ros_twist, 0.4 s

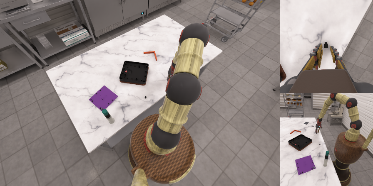R 366 -506 37, 8 -15 -99, -89 -45 -1, 30. Base. Camera 27 144 983, 38 -30 -88, -62 -78 0

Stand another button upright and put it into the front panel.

twist: {linear: {x: 0.002, y: 0.006, z: -0.031}, angular: {x: 0.01, y: 0.00, z: -0.01}}
gripper: {position: 0.009}
cmd_vel: {linear: {x: 0.000, y: 0.000}, angular: {z: 0.000}}
